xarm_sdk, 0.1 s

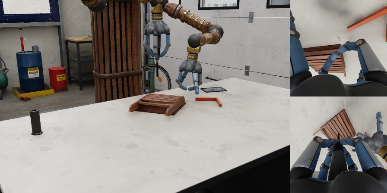R 568 -123 1050, 0 0 -100, 70 71 0, 23, tips 0 -21 178, 21 -1 178, 0 21 178, -21 0 179. L 615 56 832, -1 -16 -99, 37 92 -15, 7, tips 0 13 163, 146 0 157, 0 -13 163, -146 0 157. Base. Camera 1903 -1074 1266, -81 53 -27, 55 84 -2
right.set_servo_cartesian([567.6, -123.3, 1050.1, 180.0, 0.3, 135.2])
right.set_gripper_position(98)
right.move_thumb(0.0, -21.3, 178.4)
right.move_index(21.3, -0.8, 178.2)
right.move_middle(-0.2, 20.9, 178.5)
right.move_ring(-20.9, -0.4, 179.0)
left.set_servo_cartesian([614.6, 56.0, 831.6, -171.2, 3.0, 158.3])
left.set_gripper_position(32)
left.move_thumb(0.0, 13.4, 162.7)
left.move_index(146.0, -0.1, 157.5)
left.move_middle(-0.3, -13.5, 162.9)
left.move_ring(-146.1, 0.0, 157.4)
base.move(0.0, 0.0, 0.0)

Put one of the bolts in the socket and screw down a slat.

right.set_servo_cartesian([567.7, -123.8, 1051.2, 180.0, 0.3, 135.2])
right.set_gripper_position(33)
right.move_thumb(-4.0, 8.7, 158.4)
right.move_index(-17.8, -1.7, 149.1)
right.move_middle(-1.9, -23.1, 143.5)
right.move_ring(24.0, -1.4, 144.0)
left.set_servo_cartesian([615.6, 55.3, 809.5, -177.8, 0.9, 143.0])
left.set_gripper_position(35)
left.move_thumb(0.0, 13.2, 162.2)
left.move_index(145.4, -0.1, 157.9)
left.move_middle(-0.3, -14.2, 163.0)
left.move_ring(-146.0, 0.0, 157.5)
base.move(0.0, 0.1, 0.0)
